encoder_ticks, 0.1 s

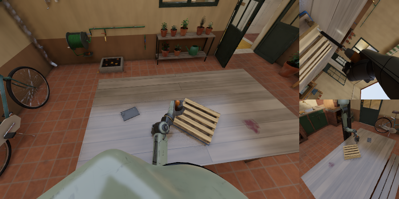R joints -45 -6 115 -59 -39 -36, 574 249 216, 90 -43 -3, 43 90 -5, 0, tips 44 76 123, 27 49 77, 7 48 77, -13 45 71. Torso joints 629. Base. Head 50 50. Camera 80 59 845, 41 49 -77, 76 -64 0
1535,1982,3351,1373,1602,1635,0,44,76,123,27,49,77,7,48,77,-13,45,71,629,0,0,2048,2616,2617

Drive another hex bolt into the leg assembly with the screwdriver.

1529,1982,3351,1371,1596,1637,0,43,78,122,28,56,71,7,54,74,-14,47,68,629,0,0,2048,2614,2617
